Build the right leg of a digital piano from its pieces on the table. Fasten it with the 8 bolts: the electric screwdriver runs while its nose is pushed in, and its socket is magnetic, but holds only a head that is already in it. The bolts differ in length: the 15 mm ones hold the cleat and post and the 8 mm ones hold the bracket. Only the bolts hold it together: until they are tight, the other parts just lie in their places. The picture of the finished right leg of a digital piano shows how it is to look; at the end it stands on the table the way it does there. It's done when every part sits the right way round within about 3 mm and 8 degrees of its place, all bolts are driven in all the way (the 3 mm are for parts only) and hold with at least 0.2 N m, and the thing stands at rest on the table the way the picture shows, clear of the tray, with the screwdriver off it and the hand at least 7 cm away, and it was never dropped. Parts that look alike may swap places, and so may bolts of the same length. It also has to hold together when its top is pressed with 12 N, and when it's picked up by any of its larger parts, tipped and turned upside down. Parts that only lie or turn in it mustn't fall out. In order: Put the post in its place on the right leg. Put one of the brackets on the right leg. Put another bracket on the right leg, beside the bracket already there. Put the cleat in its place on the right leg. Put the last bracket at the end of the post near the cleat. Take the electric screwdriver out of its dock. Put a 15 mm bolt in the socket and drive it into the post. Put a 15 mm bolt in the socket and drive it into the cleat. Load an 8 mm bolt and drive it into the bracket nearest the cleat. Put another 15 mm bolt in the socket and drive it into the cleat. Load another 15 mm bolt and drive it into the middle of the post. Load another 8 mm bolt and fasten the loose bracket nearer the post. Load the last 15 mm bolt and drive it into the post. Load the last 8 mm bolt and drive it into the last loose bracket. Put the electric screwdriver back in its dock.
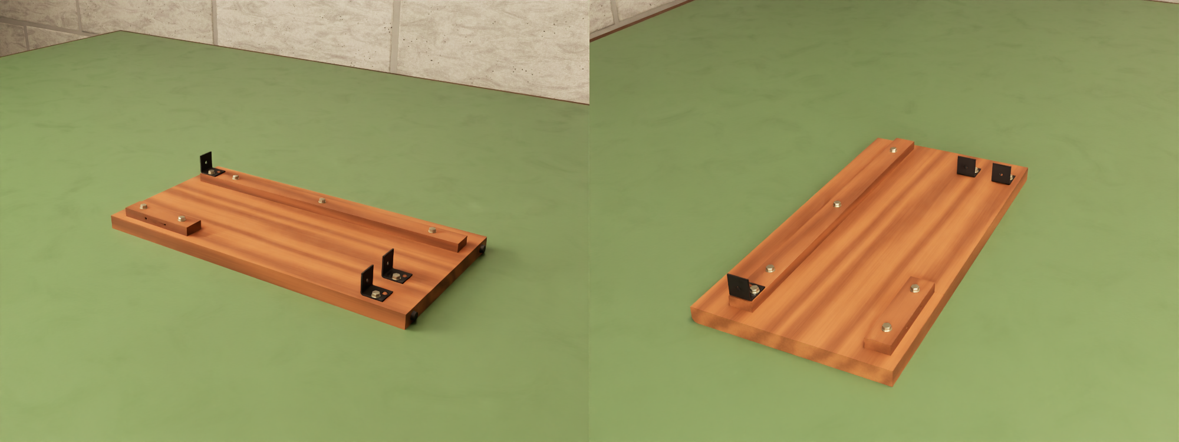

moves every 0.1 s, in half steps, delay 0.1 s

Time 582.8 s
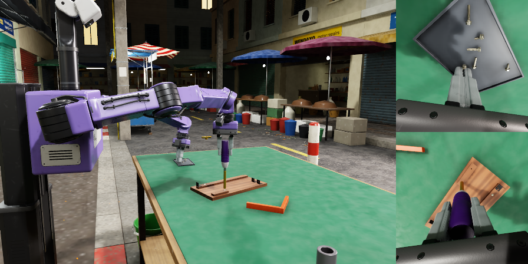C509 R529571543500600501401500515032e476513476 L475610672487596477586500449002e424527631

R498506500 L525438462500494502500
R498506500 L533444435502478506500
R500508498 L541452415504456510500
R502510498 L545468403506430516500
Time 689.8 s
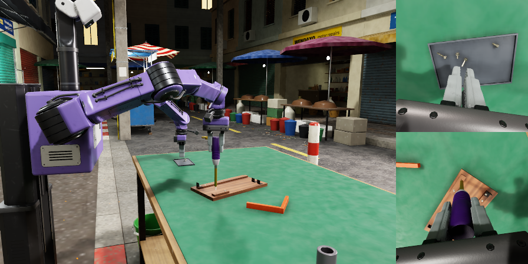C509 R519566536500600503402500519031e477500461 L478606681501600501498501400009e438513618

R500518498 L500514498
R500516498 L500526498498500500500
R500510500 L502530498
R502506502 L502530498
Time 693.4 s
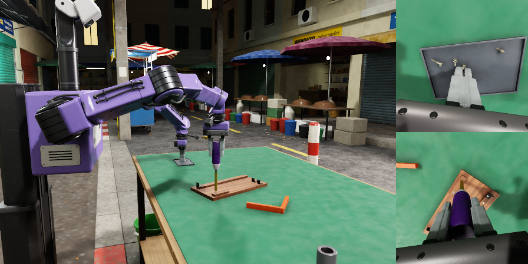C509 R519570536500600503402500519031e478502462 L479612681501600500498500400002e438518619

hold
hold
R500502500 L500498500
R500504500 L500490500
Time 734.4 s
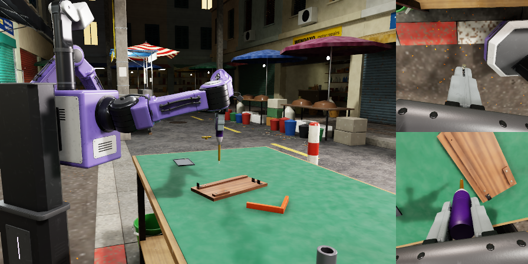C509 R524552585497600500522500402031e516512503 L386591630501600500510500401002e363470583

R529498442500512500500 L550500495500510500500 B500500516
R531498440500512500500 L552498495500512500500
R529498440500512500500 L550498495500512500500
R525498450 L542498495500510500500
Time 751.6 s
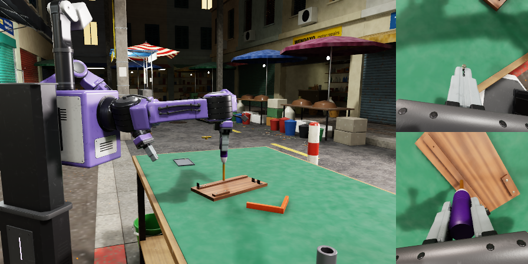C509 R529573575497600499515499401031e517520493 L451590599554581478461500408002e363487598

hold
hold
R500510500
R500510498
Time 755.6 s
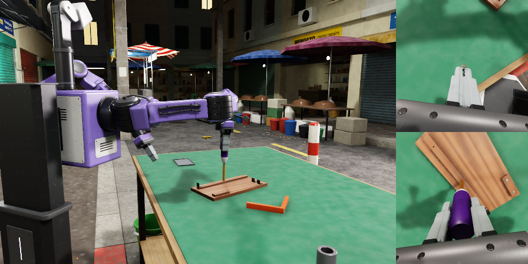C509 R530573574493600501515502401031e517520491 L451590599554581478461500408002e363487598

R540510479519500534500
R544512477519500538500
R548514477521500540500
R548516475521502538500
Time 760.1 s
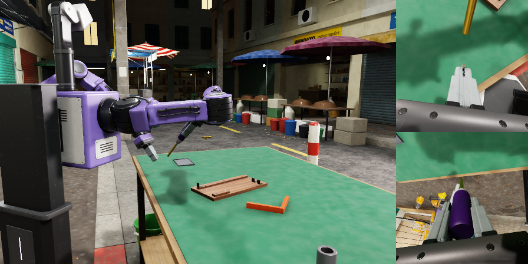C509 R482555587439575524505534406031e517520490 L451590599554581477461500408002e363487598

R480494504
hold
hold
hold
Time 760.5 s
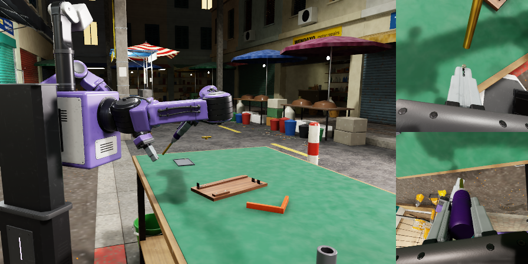C509 R480555588438575524505534406031e517520491 L451590599554581477461500408002e363487598

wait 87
R498498500
R494502502
R488508504
R478516506e502510506
R472520506
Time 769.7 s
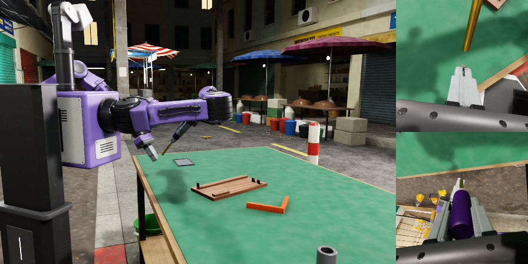C509 R478555588438575524505534406031e517520491 L451590599554581477461500408002e363487598

R472520504
R480514504
R488508502 L498498500
R494504502498504502500
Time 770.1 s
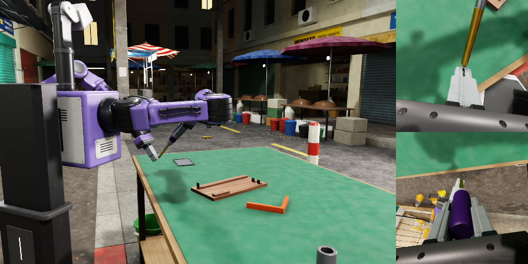C509 R474559589438575524505534406031e517521492 L451590599554581477461500408002e363487598

R496500504478526508500
R498498510454554519500
R496496510436576525500
R498498508428588529500
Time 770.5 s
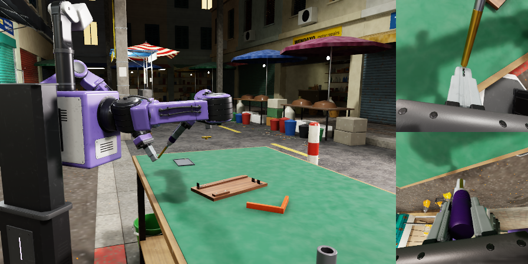C509 R474559591438575524481514403031e517520494 L451590599553582478461500408001e363487598

R502502504424590531500
R508508504428584529500
R506506504466538515500
R500502504514482494500
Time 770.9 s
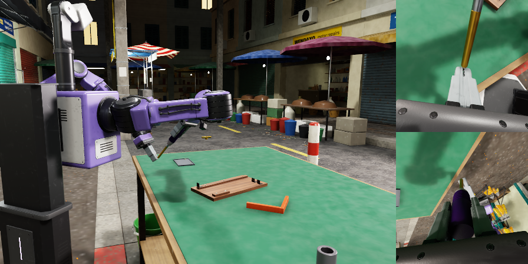C509 R475559592437574524442476422031e517519494 L451590599553582478461500408001e363487598

R494498498554438475500 L500498500
R492496490572418469500
R494498486578412469500
R498502486572418471500
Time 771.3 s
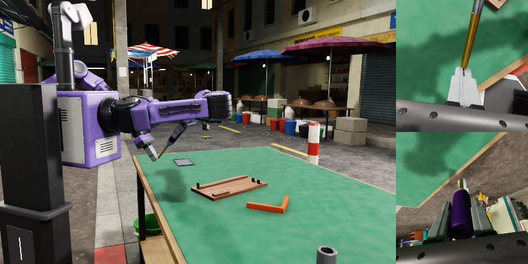C509 R474559591438574524475510404031e517519493 L451590599554581478461500408002e363487598

R500502496532464488500
R502500506482520506500e500504506
R502498512442566521500 Le496504508
R502498512426588529500e500494512
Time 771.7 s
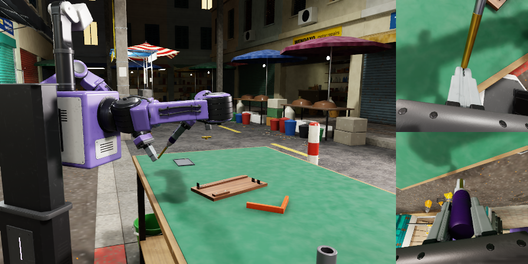C509 R474559590437574523479513403031e517520494 L451590599553581478461500408001e363488598

R504500510420596531500
R504504508422592529500
R502502504454556517500
R498498502490512502500
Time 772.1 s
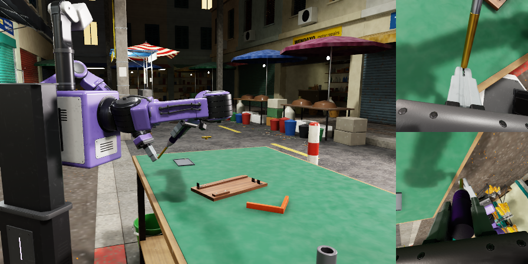C509 R475560592437574523437469429031e517518495 L451590599553582478461500408001e362488598

R496498498512488494500
R498496498
hold
hold
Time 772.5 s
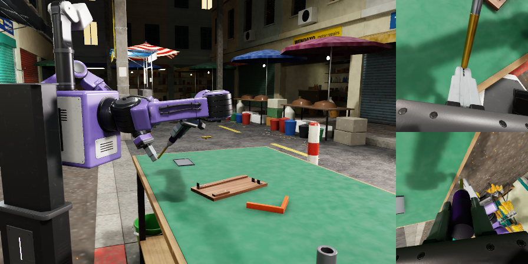C509 R475559592437574523441474424031e517518495 L451590599554581478461500408001e362488599

R500498500502500500500
hold
hold
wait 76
L500500500500500500514
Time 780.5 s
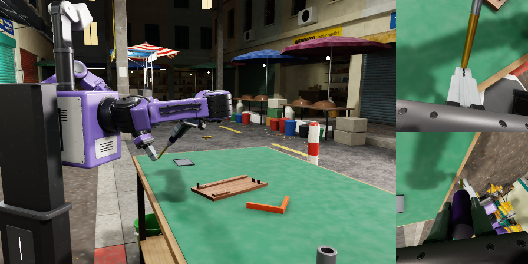C509 R475559592437574523441474424031e517518495 L451590599554581478461500408002e362488599

L500500500500500500507
hold
hold
hold
R502496498 L494496502
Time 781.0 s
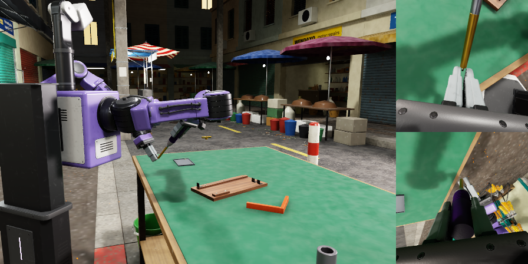C509 R475559592438574524440475424031e517518495 L451590599554581478461500408007e362488599

R504494496 L488490506
R516486494 L478484510
R528482492498500496500 L474480512
R556482489496500490500 L476480510
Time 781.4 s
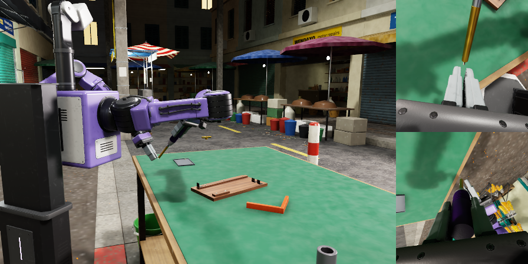C509 R477558591438575524440475424031e517518494 L449588600554581478462500408007e359486599

R582488487494500484500 L480484506
R612496484494500480500 L488490504
R632502482492500474500
R640508480490500470500e500498508
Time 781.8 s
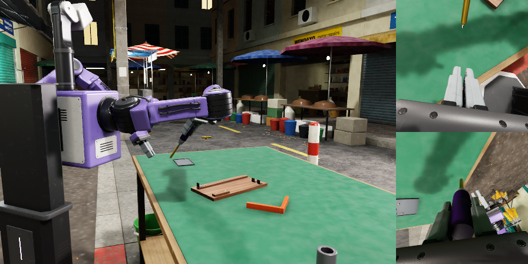C509 R490557589444580521438478424031e517517493 L446586601554581478461500408007e357484599

R640510480490500468500
R638512478490500468500
R640508476490500468500
R642508474490500470500
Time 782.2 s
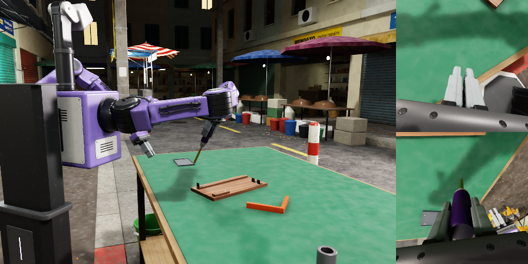C509 R516559586461591516435485426031e517516495 L446586601554581478461500408007e357484599

R642508474488500468500
R644508472488500468500
R646504472490500468500
R646504472490500468500e499498538
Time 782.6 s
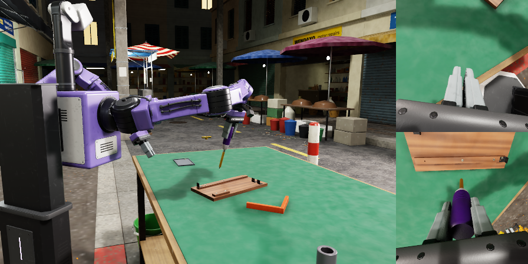C509 R537560582476596510433491426031e517515499 L446586601554581478461500408007e357484599

R640508474490500470500
R622518478490500472500
R598528483492500478500
R564532489496500484500
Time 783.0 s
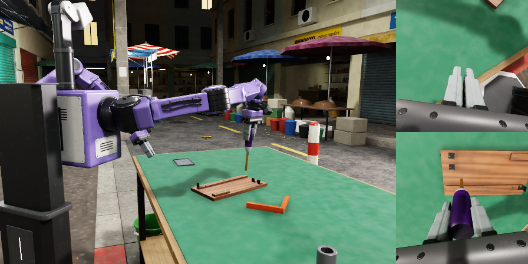C509 R561563578492600504432498427031e516514507 L446586601554581478461500408007e357484599

R534528491 L498498500
R514518496
hold
hold
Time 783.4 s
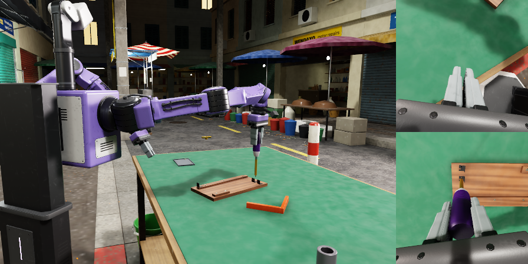C509 R566567577496600504432500426031e516515508 L446586601554581478461500408007e357484599

hold
hold
hold
R498498498
hold
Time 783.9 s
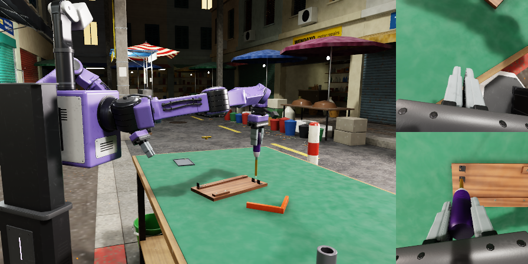C509 R566567577496600504432500426031e516516508 L446586601554581478461500408007e357484599

hold
hold
hold
hold
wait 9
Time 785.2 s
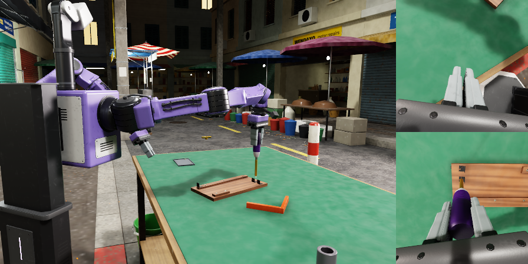C509 R565567577496600504432500426031e516516508 L446586601554581478461500408007e357484599

hold
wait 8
R498502500
R498516502
R498528502
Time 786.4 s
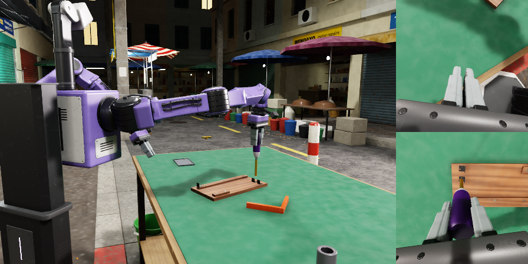C509 R565568577496600504432500426031e516516508 L446586601554581478461500408007e357484599

R498528502
R500518502
R500510500
R500504500
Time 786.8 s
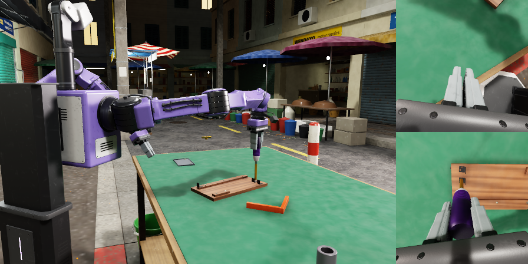C509 R565572578496600504432500426031e516517508 L446586601554581478461500408007e357484599

R498502502
hold
R498500500
R498498498
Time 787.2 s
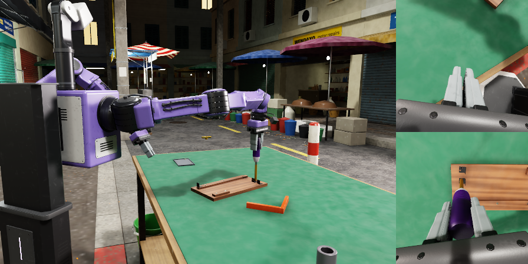C509 R565573578496600503432500426031e516517509 L446586601554581478461500408007e357484599

R500496496
R502496498
R502496502
hold
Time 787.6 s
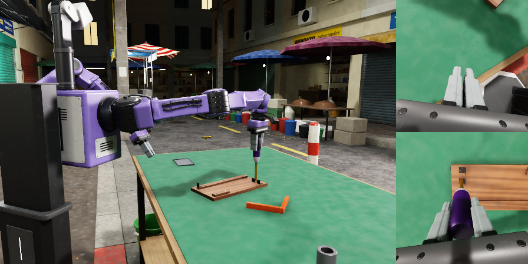C509 R566573577496600504432500427031e516517508 L446586601554581478461500408007e357484599

R496498504
R494496502
R494496498
R498498496
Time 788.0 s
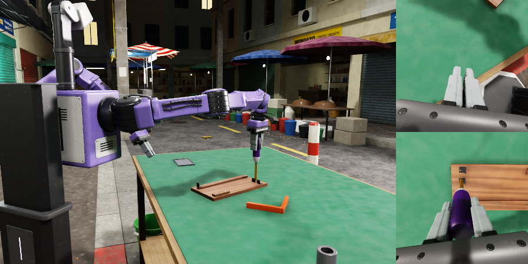C509 R565573578497600503432500426031e516517509 L446586601554581478461500408007e357484599

R502498496
R504500498
R502498502
R500498506
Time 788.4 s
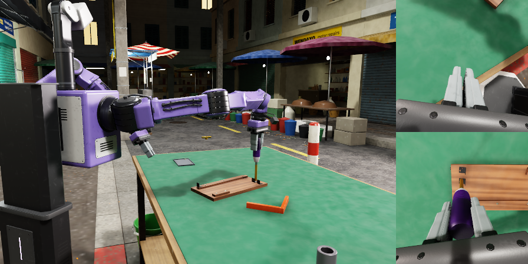C509 R566573577496600504432500426031e516517508 L446586601554581478461500408007e357484599

R496498504
hold
R496498500
hold
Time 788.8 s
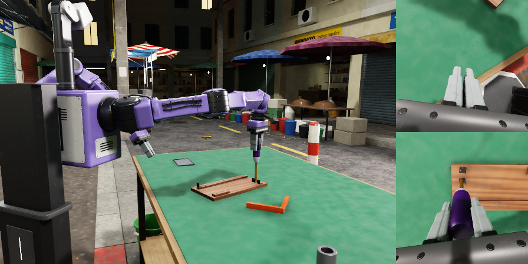C509 R565573578497600503432500426031e516517509 L446586601554581478461500408007e357484599

R498500498
hold
hold
R500500500
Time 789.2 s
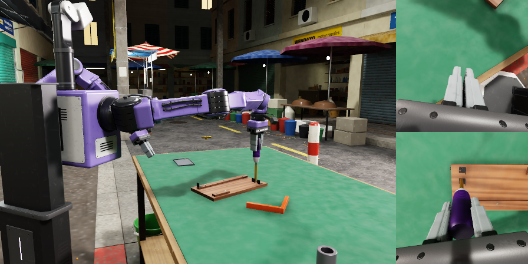C509 R565573578497600503432500426031e516517508 L446586601554581478461500408007e357484599

hold
hold
hold
hold
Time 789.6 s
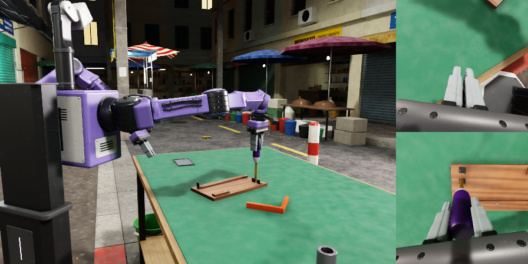C509 R565573578496600503432500426031e516517509 L446586601554581478461500408007e357484599

hold
hold
hold
R500502502
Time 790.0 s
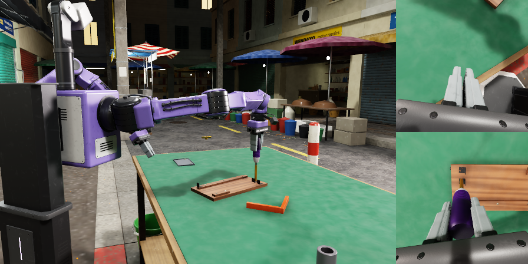C509 R565573578496600503432500426031e516517509 L446586601554581478461500408007e357484599

hold
R498502504
R496502502
R496500500
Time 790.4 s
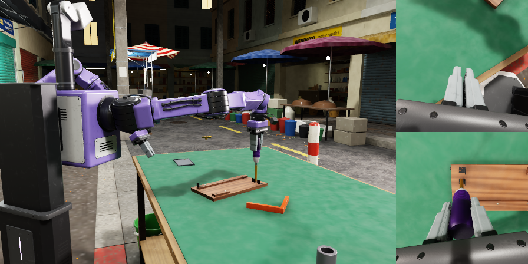C509 R565573578497600503432500426031e516517509 L446586601554581478461500408007e357484599

R498502498
R500502498
R502504500
R502506502
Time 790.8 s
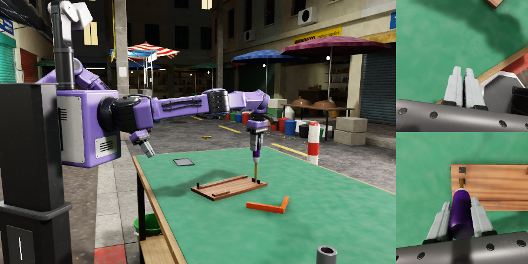C509 R565573577497600504432500427031e516517508 L446586601554581478461500408007e357484599

R500508502
R500510502
R498510500
R498512498
